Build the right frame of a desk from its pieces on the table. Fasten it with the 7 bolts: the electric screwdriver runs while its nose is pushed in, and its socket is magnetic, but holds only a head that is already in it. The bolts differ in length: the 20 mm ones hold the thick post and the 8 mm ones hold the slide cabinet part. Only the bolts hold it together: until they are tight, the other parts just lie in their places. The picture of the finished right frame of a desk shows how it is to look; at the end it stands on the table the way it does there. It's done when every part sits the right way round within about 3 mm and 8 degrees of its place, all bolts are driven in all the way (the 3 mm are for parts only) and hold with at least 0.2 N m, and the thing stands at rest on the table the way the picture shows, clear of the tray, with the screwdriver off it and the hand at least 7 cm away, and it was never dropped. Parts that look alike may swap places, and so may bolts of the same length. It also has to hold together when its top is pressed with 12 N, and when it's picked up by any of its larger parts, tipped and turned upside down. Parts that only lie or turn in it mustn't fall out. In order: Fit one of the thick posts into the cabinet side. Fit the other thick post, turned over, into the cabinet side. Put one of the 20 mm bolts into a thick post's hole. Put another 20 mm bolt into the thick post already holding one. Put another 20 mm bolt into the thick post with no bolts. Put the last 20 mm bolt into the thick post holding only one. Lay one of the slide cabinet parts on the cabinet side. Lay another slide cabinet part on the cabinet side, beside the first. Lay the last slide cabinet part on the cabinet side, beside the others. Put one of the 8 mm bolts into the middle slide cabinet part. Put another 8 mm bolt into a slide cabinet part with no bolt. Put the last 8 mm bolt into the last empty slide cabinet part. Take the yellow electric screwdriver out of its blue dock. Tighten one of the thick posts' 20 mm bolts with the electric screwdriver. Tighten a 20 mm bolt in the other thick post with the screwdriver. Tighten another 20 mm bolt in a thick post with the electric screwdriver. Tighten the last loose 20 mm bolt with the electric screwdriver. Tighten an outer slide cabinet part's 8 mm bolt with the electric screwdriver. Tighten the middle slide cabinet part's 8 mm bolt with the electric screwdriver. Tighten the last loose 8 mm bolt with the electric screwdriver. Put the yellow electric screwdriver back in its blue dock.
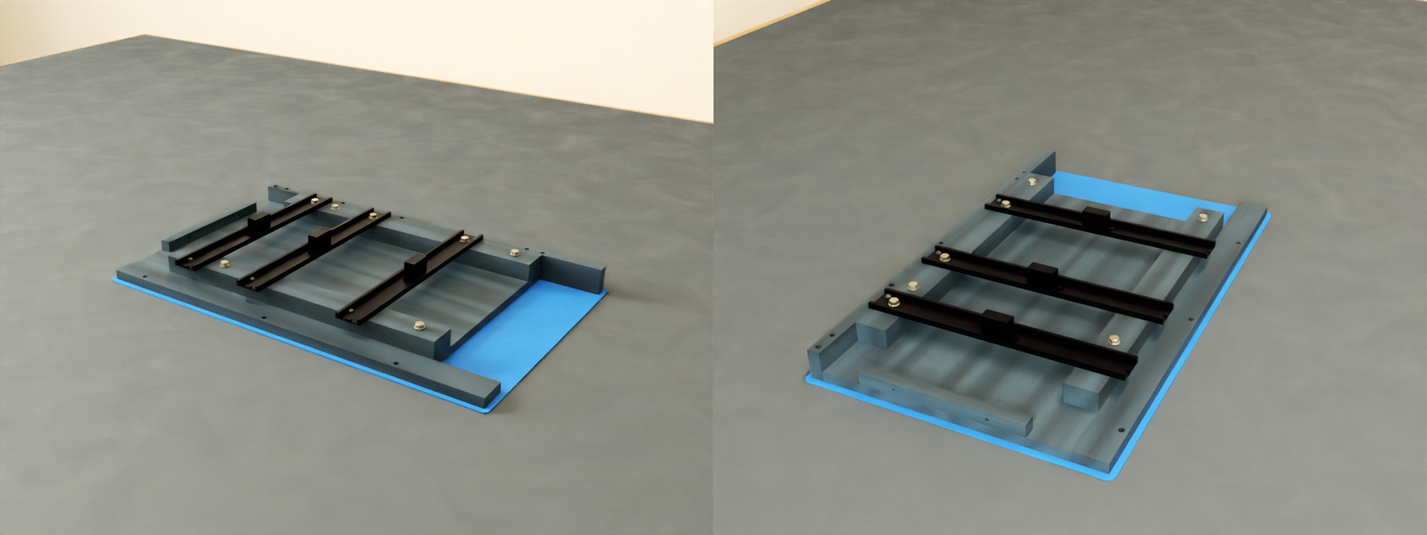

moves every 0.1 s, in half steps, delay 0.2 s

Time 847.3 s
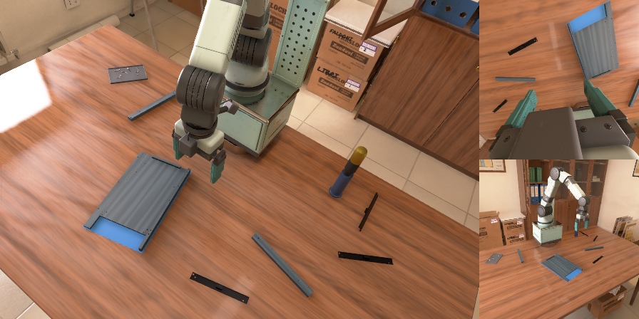C551 R495659368500600500418500557094e514557435

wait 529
R502498496500504500500
R503494493500508500500
R509488480500518500497
R516482463500530500500
R527482446500540500494
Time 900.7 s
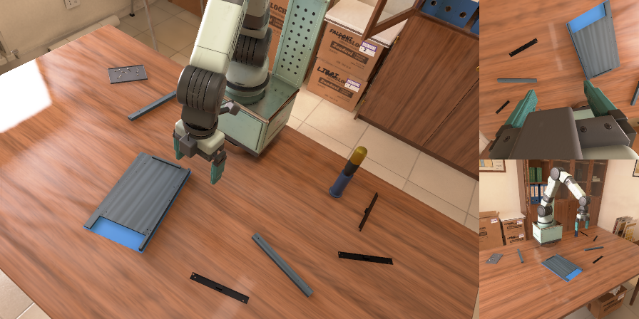C551 R496658366500600500422500562093e514557434

R538484431500546500500
R548490423500548500495
R553496421500548500500
R560504426500546500496
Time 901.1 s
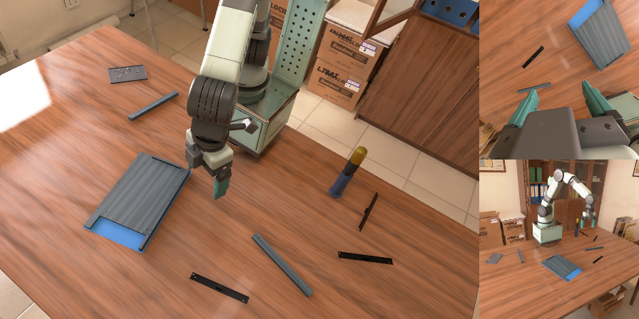C551 R503655353500600500445500584082e518561425

R566510432500546500500
R571516441498546499496
R577520448498546499500
R579526462500544500495
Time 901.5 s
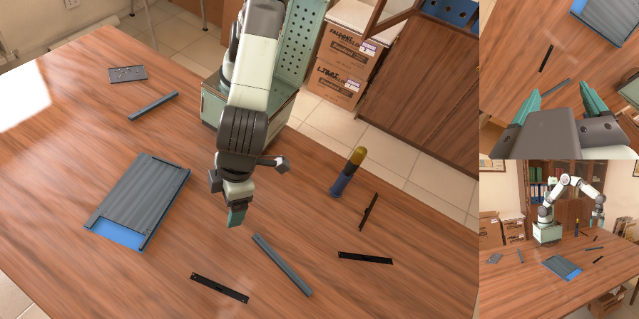C551 R517656338500600500476500597074e524568414

R581534474500544500500
R582540485498544499496
R580546497497544501500
R579556508500544500497
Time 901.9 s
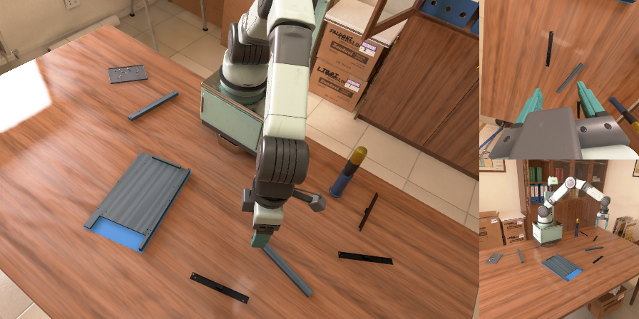C551 R533663332500600500508500600065e534574408

R574564516500544500500
R565570521500542500500
R559576525500538500500
R551580524500534500500
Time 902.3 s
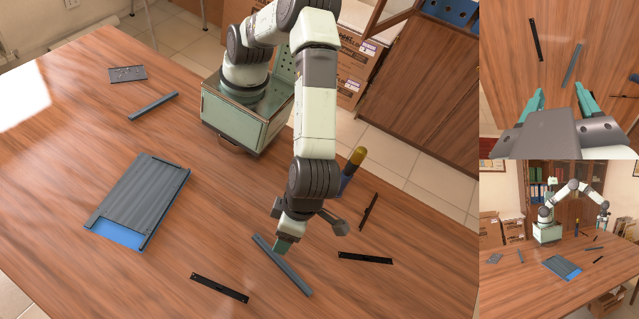C551 R549676335500600500540500592062e544578406

R544586523500532500500
R536590522500530500503
R527592518498526499500
R521594513498522499500
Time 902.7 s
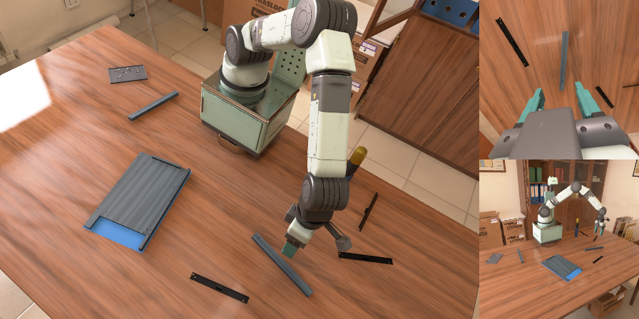C551 R559694340500600500560500580062e553585404

R515594511500520500495
R511588509500516500500
R507574505500510500500
R503552503500506500500
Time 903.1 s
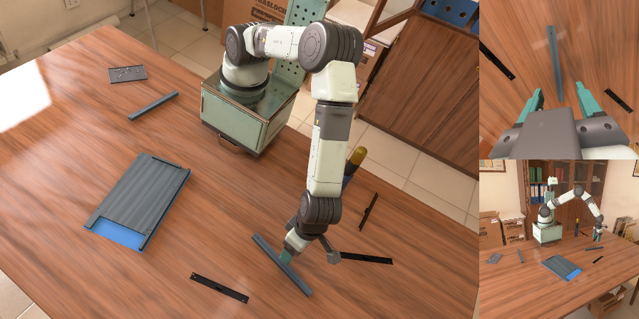C551 R562714342500600500572500570060e558596398

R502530501
R500514500
R500506500
hold
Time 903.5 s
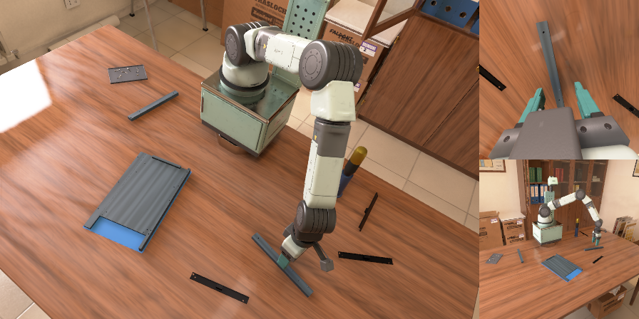C551 R563722343500600500573500568060e559601396

hold
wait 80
R498504499500500500491
R496512500
R492522499500500500476
